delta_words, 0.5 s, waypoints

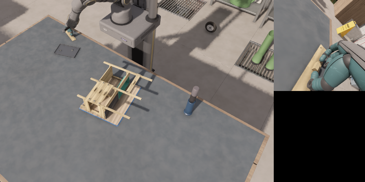R -463 1130 1330, -1 100 2, -58 -2 82, 16, tips 14 19 91, 14 59 91, 5 36 62. Base. Camera 1138, 1 81 59, 100 -1 0

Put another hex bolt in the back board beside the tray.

R right 1 up 29 open 1i500500500m500500500
